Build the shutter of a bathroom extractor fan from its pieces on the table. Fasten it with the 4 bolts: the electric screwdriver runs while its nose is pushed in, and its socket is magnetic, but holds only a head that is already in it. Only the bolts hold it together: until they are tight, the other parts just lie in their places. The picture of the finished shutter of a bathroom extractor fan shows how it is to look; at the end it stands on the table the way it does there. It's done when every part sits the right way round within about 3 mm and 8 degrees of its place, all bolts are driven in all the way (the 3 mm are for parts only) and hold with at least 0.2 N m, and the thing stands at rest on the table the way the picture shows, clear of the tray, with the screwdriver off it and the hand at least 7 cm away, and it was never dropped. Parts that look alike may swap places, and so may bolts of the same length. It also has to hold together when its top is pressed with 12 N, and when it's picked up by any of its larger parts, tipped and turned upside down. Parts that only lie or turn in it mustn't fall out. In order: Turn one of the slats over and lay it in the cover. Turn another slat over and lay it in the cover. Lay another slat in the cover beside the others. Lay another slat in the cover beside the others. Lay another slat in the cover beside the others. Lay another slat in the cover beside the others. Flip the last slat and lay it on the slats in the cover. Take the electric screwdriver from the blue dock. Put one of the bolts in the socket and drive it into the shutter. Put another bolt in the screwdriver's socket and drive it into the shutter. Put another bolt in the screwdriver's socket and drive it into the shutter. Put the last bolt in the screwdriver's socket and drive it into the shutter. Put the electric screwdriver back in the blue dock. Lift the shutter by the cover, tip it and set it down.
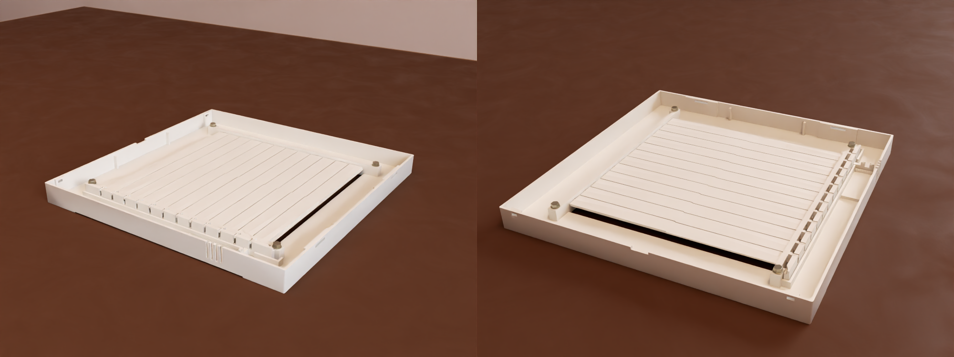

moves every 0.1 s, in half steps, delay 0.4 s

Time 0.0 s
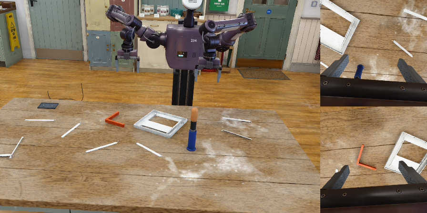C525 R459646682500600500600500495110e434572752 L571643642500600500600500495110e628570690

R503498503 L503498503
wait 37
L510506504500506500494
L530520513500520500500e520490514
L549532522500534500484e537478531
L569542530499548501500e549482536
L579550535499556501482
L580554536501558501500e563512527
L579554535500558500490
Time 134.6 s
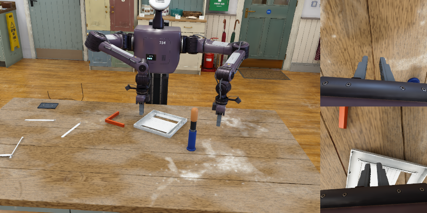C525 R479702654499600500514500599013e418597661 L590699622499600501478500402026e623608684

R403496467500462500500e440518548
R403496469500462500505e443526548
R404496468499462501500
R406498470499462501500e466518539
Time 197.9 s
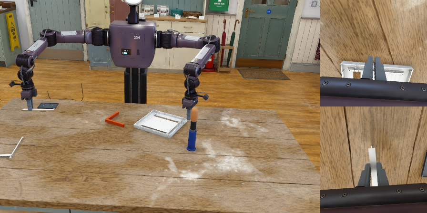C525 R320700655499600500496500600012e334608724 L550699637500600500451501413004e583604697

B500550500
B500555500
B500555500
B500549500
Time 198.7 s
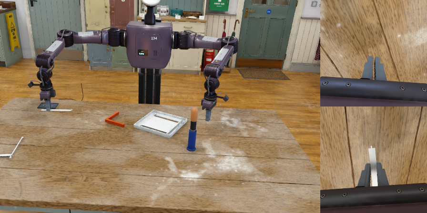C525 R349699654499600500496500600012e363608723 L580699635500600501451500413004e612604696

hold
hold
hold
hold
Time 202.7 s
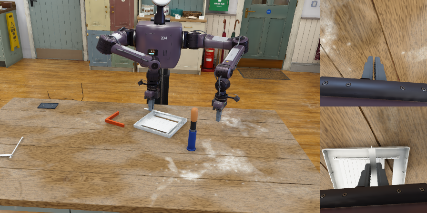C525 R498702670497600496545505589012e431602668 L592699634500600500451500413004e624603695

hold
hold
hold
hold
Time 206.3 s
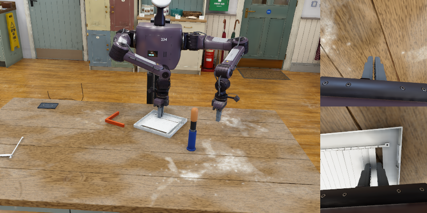C525 R510715672496600496548506588012e448611666 L591699635500600500451501413004e624604695

hold
R499496501
R499494501
R497492500501500499485
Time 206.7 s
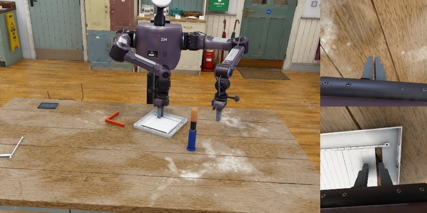C525 R510715672496600496548505588022e449611666 L591699635500600500451501413004e624604695

R496492499503500497500
R494496497504500496500
R493500496504500496500
R494502494
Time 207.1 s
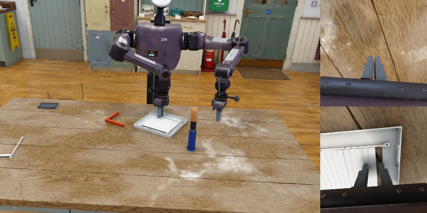C525 R510715672496600496548505588022e448611666 L591699635500600500451501413004e624604695

R496504496503500497500
R497504500
R499506501
R501506501
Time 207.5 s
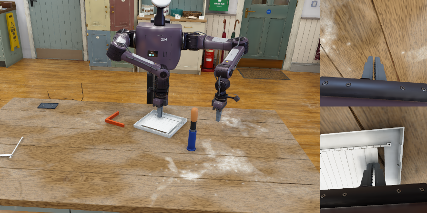C525 R509714671499600499548501588005e445611666 L591699635500600500451501413004e624604695

R503504500
R506504500
R507504499
R509502497
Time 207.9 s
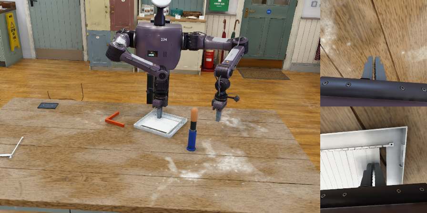C525 R509715670500600500548500588005e444611666 L591699635500600500451501413004e624604695

R509500497
R503494500
R501488501
R499488501
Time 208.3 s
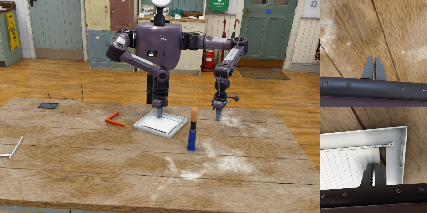C525 R509715670499600500548500588005e445612666 L591699635500600500451501413004e624604695

hold
hold
hold
hold
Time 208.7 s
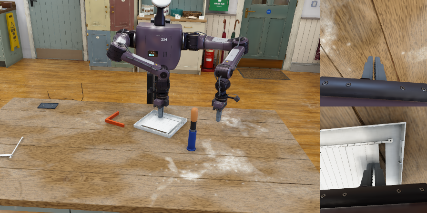C525 R511714670500600500548500588005e445611666 L592699635500600501451501413004e624604695

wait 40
R499478501
R500448503e494466500
R499436504
R499444501
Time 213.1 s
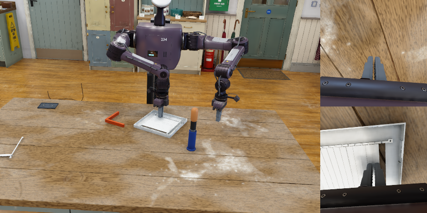C525 R510713670500600500548500588005e445611666 L591699635500600500451501413004e624604695

R499464501
R497484500
hold
R499500501
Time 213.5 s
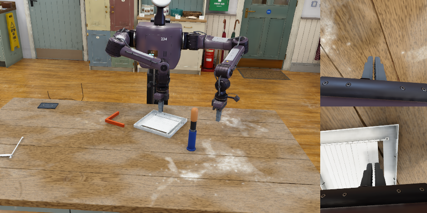C525 R511703670500600500548500588005e443605666 L591699635500600500451501413004e624604695

hold
hold
B500499501
B499494504
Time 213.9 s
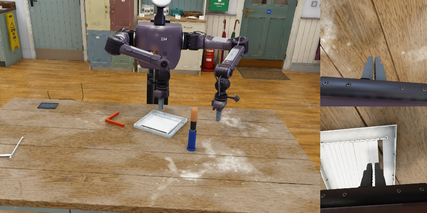C525 R510700670500600500548500588005e442603666 L591699635500600500451501413004e624604695

B497487509
B496479515
B495471520
B494464525
B492458530
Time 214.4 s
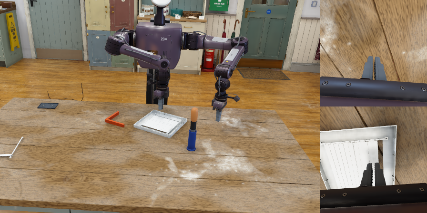C525 R510700670499600500547500588005e442603666 L591699636500600501452501412004e623604696

B492452534
B491447538
B490442541
B490438544
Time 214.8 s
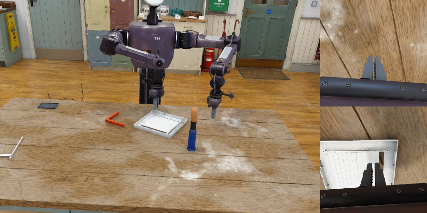C525 R501700674500600500541500591005e435603665 L585699645500600500458501409004e615604706

B490436545
B490434547
B490432548
B489431549
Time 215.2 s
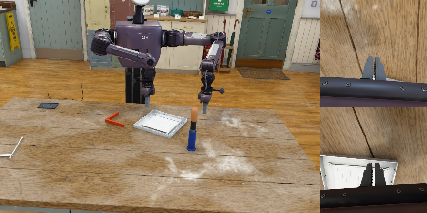C525 R487700679500600500530500595005e423603662 L574699660500600500469500405004e596604724

B489432548
B490434547
B490436545
B490439543
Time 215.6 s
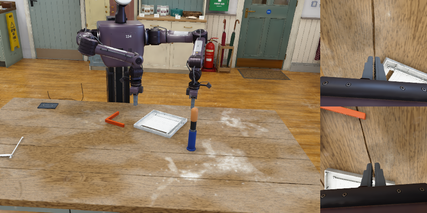C525 R469700682500600500515500599005e408603656 L557699677500600500484500401004e570604742

B491443541
B492448537
B492454533
B493460529
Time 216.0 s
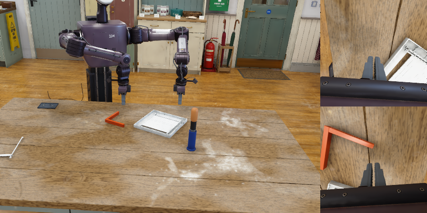C525 R450700683500600500501500600005e394603649 L538699690500600500498500400004e542604757

B494466525
B495472519
B496480514
B497488509
